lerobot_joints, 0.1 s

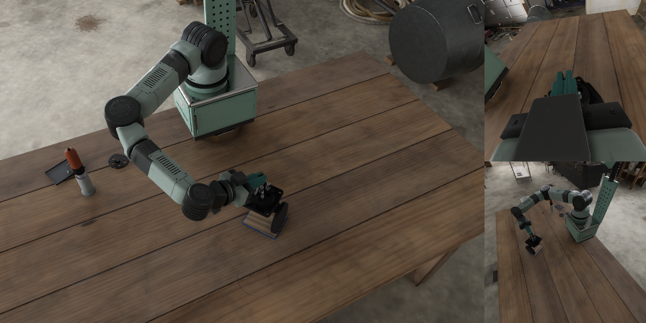R joints 66 95 80 88 -22 77 -96, 446 -48 210, -21 92 -32, 98 22 0, 5. Camera 1028 -410 1113, -57 29 -77, 44 90 2
{"j1.pos": 65.7, "j2.pos": 95.1, "j3.pos": 80.3, "j4.pos": 88.1, "j5.pos": -22.3, "j6.pos": 76.7, "j7.pos": -96.3, "grip.pos": 5}

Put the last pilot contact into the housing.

{"j1.pos": 65.8, "j2.pos": 97.2, "j3.pos": 80.5, "j4.pos": 86.2, "j5.pos": -20.6, "j6.pos": 78.7, "j7.pos": -97.5, "grip.pos": 0}
